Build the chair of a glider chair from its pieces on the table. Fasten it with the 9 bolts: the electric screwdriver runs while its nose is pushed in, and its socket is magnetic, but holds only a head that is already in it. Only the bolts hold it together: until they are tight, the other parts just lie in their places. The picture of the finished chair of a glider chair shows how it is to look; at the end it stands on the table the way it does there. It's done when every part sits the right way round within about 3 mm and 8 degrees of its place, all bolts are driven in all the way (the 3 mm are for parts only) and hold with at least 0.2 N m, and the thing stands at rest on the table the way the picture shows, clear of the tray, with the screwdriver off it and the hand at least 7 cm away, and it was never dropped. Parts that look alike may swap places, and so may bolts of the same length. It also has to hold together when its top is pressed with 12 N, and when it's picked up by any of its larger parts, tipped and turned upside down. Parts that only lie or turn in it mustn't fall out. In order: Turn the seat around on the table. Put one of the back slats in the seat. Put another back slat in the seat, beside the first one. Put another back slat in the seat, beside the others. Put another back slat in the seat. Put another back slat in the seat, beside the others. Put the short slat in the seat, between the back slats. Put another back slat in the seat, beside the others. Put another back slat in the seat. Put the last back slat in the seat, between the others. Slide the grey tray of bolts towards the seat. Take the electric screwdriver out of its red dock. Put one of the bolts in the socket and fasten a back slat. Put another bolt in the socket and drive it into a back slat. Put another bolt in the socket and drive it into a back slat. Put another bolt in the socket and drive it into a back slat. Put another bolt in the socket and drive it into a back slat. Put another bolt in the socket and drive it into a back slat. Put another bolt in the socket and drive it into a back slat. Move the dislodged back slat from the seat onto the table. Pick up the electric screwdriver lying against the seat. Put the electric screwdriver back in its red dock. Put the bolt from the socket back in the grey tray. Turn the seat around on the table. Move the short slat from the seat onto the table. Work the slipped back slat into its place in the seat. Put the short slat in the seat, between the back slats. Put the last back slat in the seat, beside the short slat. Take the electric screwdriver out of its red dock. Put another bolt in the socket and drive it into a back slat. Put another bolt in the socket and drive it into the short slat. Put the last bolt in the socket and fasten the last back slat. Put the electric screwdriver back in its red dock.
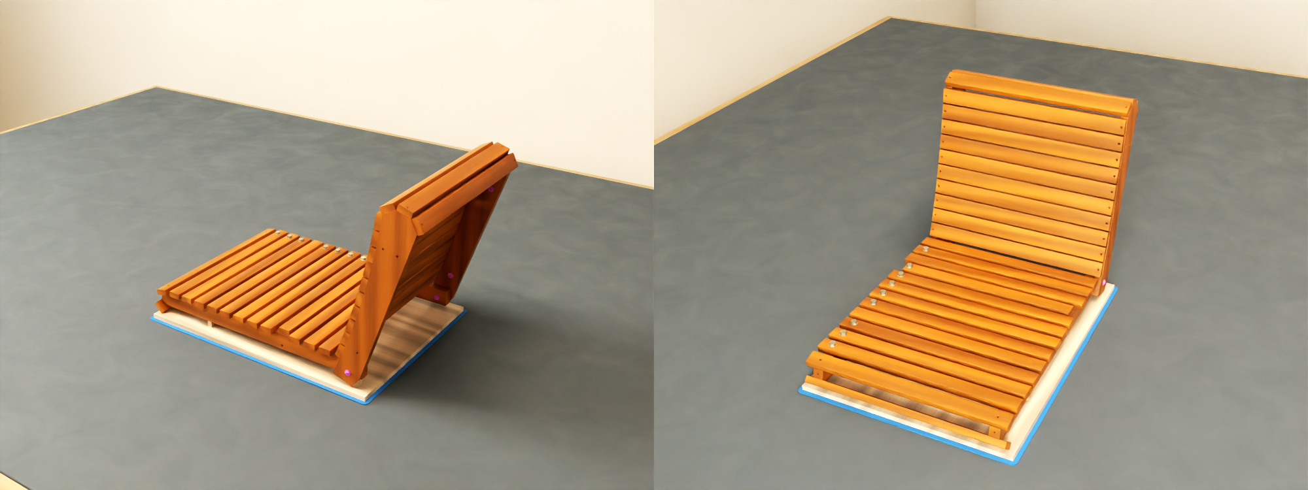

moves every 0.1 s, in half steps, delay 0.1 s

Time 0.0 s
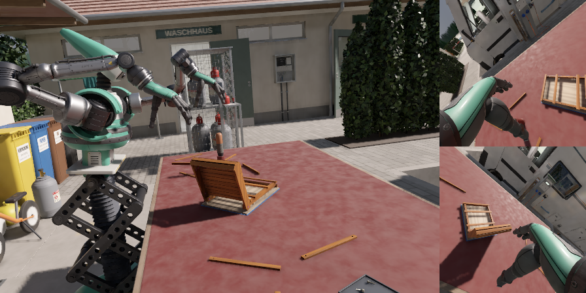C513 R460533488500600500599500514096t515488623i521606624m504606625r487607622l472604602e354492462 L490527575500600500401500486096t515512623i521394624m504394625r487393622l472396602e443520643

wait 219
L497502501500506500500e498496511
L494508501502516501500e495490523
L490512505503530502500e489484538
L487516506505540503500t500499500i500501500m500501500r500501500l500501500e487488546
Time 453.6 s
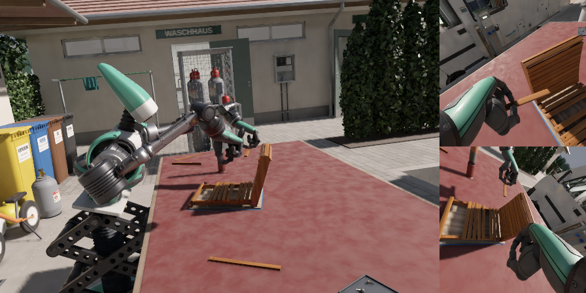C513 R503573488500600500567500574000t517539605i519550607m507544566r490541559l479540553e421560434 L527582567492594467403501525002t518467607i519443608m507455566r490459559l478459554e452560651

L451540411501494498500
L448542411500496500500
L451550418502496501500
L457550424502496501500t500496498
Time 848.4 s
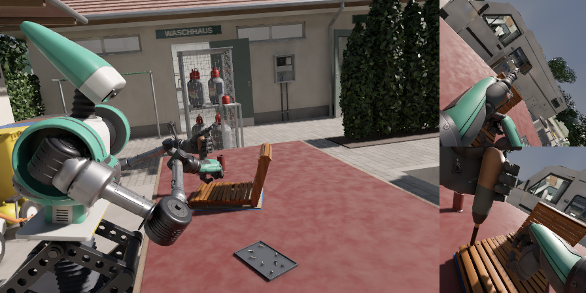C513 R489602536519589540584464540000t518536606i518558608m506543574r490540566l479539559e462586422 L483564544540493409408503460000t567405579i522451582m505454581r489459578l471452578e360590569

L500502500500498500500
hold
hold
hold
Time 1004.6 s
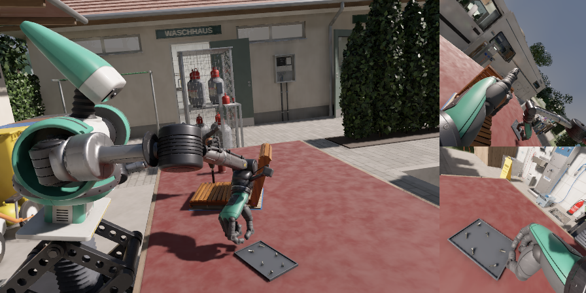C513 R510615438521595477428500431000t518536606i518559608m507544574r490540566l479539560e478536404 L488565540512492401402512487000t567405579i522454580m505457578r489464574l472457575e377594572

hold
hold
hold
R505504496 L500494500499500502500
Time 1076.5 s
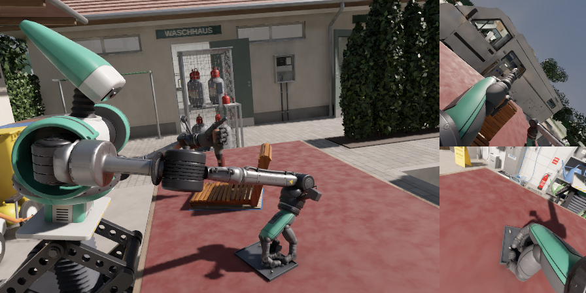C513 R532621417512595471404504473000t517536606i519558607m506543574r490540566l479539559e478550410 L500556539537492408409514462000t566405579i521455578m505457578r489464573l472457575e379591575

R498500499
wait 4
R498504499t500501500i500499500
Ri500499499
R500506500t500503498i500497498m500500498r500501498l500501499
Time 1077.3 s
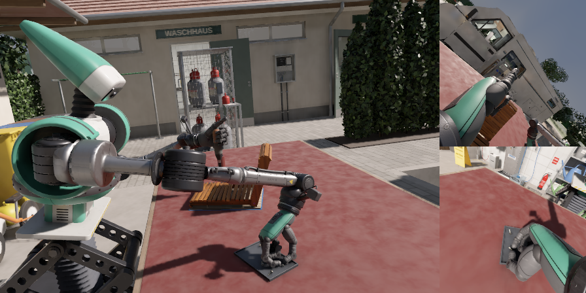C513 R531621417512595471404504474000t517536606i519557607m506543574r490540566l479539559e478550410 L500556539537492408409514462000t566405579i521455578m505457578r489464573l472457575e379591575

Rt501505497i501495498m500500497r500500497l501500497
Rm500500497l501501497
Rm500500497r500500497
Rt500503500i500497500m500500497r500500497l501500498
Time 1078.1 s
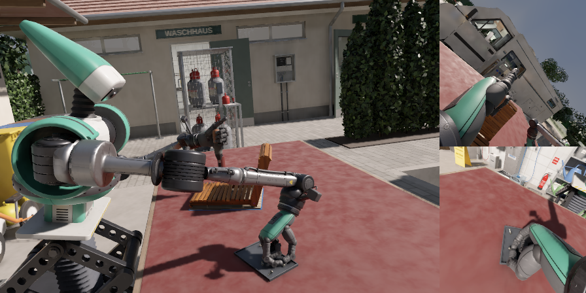C513 R531622417512595471404504473000t518540605i519553606m507543567r490540560l479540554e478551410 L500556539537492408409514462000t566405579i521455578m505457578r489464573l472457575e379591575

R500484500i501496498m500500497l500501498
R498482499t501505497i501495497r500501498l500501498
R500482500m500501498r500501498
R500484500l500501499
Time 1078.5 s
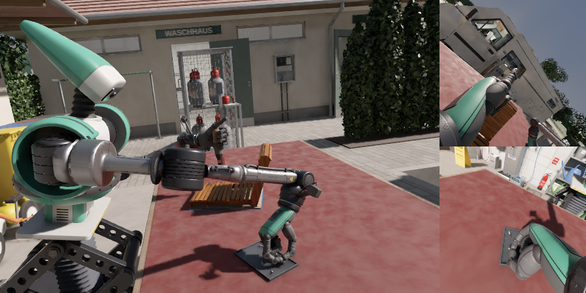C513 R532619417512595471404504473000t518540605i519553607m507543564r490541557l478541552e478549409 L500556539537492408409514462000t566405579i521455578m505457578r489464573l472457575e379591575

Rm500501499r500501499
R498494499t500505498m500501499r499502499
hold
hold
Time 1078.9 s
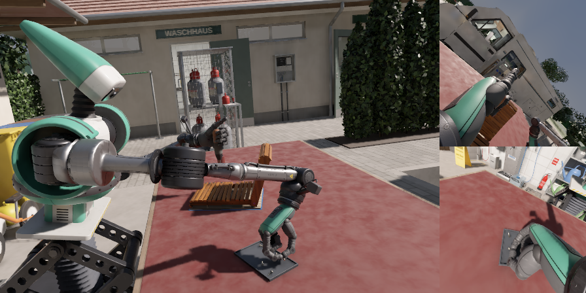C513 R532617417512595471404504473000t518540605i519553607m507545563r490542556l478542551e478548408 L500556539537492408409514462000t566405579i521455578m505457578r489464573l472457575e379591575

hold
hold
hold
hold
hold
hold
hold
hold
hold
hold
hold
hold
hold
hold
hold
hold
hold
hold
hold
hold
hold
hold
hold
hold
hold
hold
hold
Ri501494496
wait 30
R496490502499504497500t501510495i502489492m500500501r500500501 L498492496
R494478506499508497500t502516491i504484488 L495484492500502500500
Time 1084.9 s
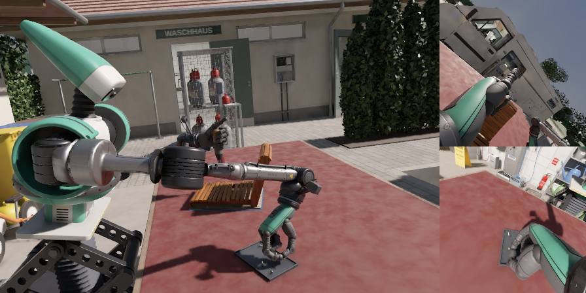C513 R532617417512595471404504474000t518540606i519553607m507545562r490543556l478542551e478548408 L500556539537492408409514462000t566405579i521455578m505457578r489464573l472457575e379591575

R484478513501518496500t502516490 L491478485497504498500
R471490522501532496500t502516490i503483487 L486478474494508498500
R459502530499546494500r500500499 L479480462489512498500
R452508538499556494500m500500499 L475478455488514497500
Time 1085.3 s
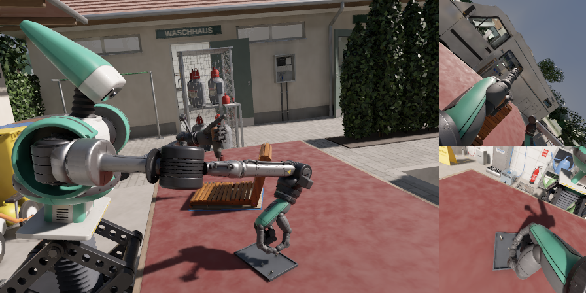C513 R528614420511594469401508489000t518541606i519553607m507545563r490543557l478542551e478547404 L498553535534488407407514465000t566405579i521455578m505457578r489464573l472457575e380590576

R448510543495562497500e493506474 L471478445484516495500
R445508543494564501500 L469476441484518495500
R445506543492564505500 L467476438482520495500
R448502543492564509500 L468474436482520495500
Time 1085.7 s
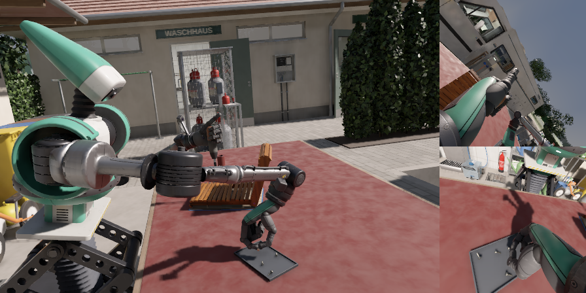C513 R517616429498593463405510530000t518541606i519553608m507545562r490543556l478542551e477548399 L492548525523477405404513474000t566405579i521455578m505457577r489464573l472457575e380595571

R448500543490564512500 L468474436482518495500
R448498543490562515500e492510480 L468474436483518493500
R449494541488560518500 L468476436482520495500e507522467
R451490542486560522500 L466474435482520495500
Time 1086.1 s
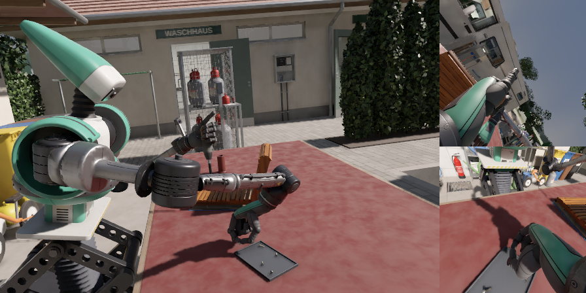C513 R506615437474589462426507567000t518541606i519553608m507545562r490543556l478542551e475551395 L485543512509463407402514485000t566405579i521455578m505457577r489464573l472457575e381600564

R452490540484560525500 L467476438482520495500
R455486540482558527500 L468474439483518493500e509520465
R457486536483554530500 L469478441484516495500
R459482538481552533500e491504477 L470480444486516496500
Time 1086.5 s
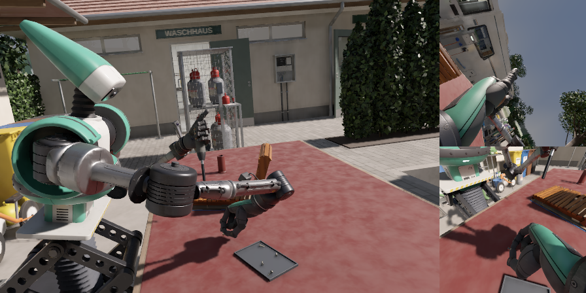C513 R495613446445578468457506590000t518541606i519553607m507545562r490543556l478542551e473553391 L478537499496451413401516495000t566405579i521455578m505457577r489465573l472457575e382604557

R460480539480550535500 L475486450488514497500
R461478537479548536500 L479492452489514495500
R464476536479548539500 L482500457491510496500
R464476534480546542500 L485508461492508497500
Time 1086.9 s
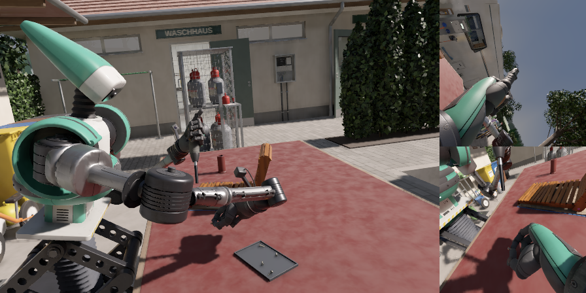C513 R487608454420558482487513598000t518541606i519553607m507545562r490543556l478542551e471555386 L473535490486443419402519503000t566405579i521455578m505457577r489465573l472457575e384608550

R466476533479542543500 L491514470
R469474532478540545500e482520476 L495518478
R473474530478536545500e477528477 L500520486
R475474527479532543500 L500518488501502498500
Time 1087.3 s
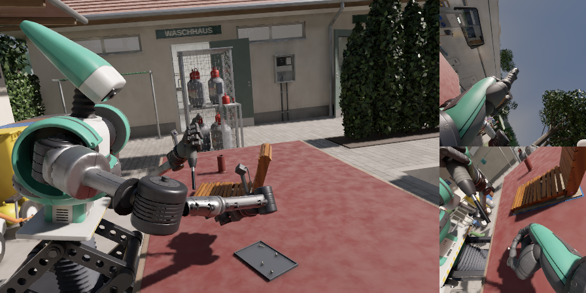C513 R480602461404530501509527596000t518540606i519553607m507545562r490543556l478542551e468557382 L471538484484441421402520505000t566405579i521455578m505457577r489465573l472457575e382609543

R477476523483526541500e477530480 L500510493
R480480520483522537500e476536482
R483484515486518532500
R487484513487516527500e483516486
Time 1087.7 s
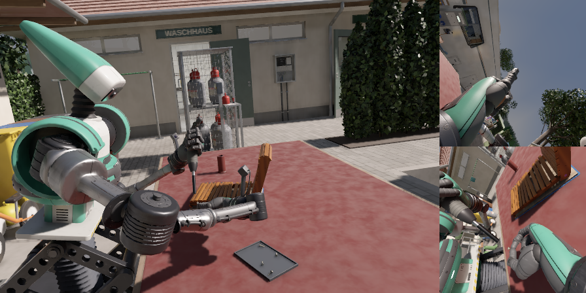C513 R475597466401504516516543589000t518540606i519553607m507545562r490543556l478542551e464563378 L471540483483441421402520506000t566405579i521455578m505457577r489465573l472457575e382610541

R489490510490512522500
R491492506493508517500e487516494 L498498499
R495494504498506511500
hold
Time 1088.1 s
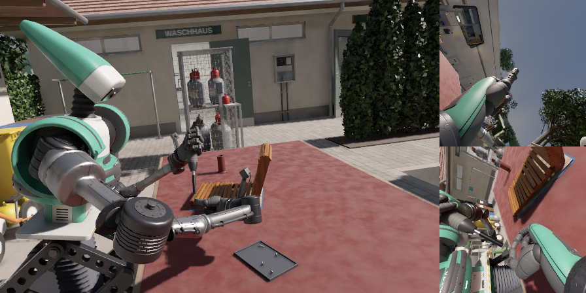C513 R473594468403491524516550585000t518540606i519553607m507545562r490543556l478542551e461566376 L471540483483442421402520506000t566405579i521455578m505457577r489465573l472457575e382610541

R499498502499500502500
hold
hold
hold
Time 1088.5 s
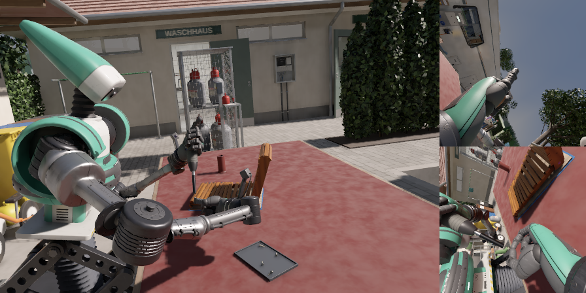C513 R473594469404490524516551585000t518540606i519553607m507545562r490543556l478542551e460567376 L471540483483442421402520506000t566405579i521455578m505457577r489465573l472457575e382610541

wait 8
Ri504483486
hold
hold
hold
hold
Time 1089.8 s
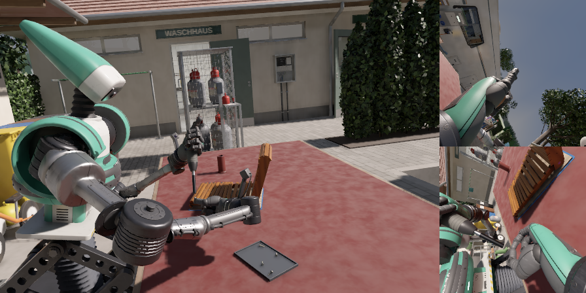C513 R473594469404490524516551585000t518540606i519553607m507545562r490543556l478542551e460567376 L471540483483442421402520506000t566405579i521455578m505457577r489465573l472457575e382610541

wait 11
R498498499501504496500
R498498499501512491500
R499496497500520488500
R499496497502524487500
R499496497501526484500
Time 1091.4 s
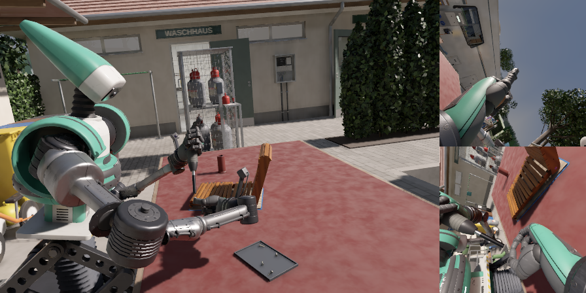C513 R473594469405494531524550583000t518540606i519553607m507545562r490543556l478542551e458566372 L471540483483442421402520506000t566405579i521455578m505457577r489465573l472457575e382610541

R498496499501526484500
R497496498499528483500
R497496498499530483500
R497494498500532481500
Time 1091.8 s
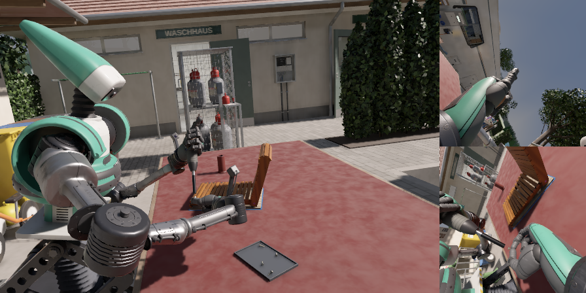C513 R473594469412504548544545577000t518540606i519553607m507545562r490543556l478542551e452563364 L471540483483442421402520506000t566405579i521455578m505457577r489465573l472457575e382610541

R497496498500532481500
R497496498500532481500
R497498498500530481500
R498496499502530482500
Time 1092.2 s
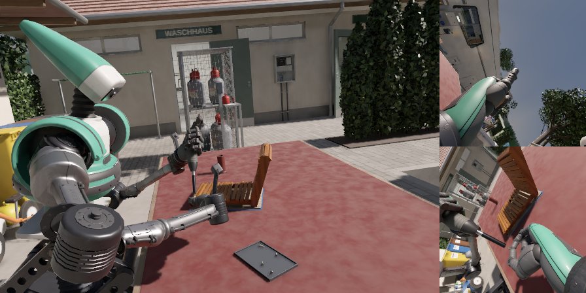C513 R473593469426515565565538565000t518540606i519553607m507545562r490543556l478542551e443559356 L471540483483442421402520506000t566405579i521455578m505457577r489465573l472457575e382610541

R497498501502530482500
R497498501501528484500
R496498499498526484500
R498496499500524486500
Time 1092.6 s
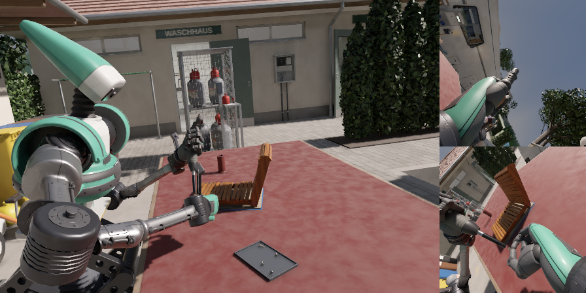C513 R474593470443523579581529551000t518540606i519553607m507545562r490543556l478542551e436556351 L471540483483442421402520506000t566405579i521455578m505457577r489465573l472457575e382610541

R498498499502522487500
R498500499501518491500
R498500499501510496500
hold
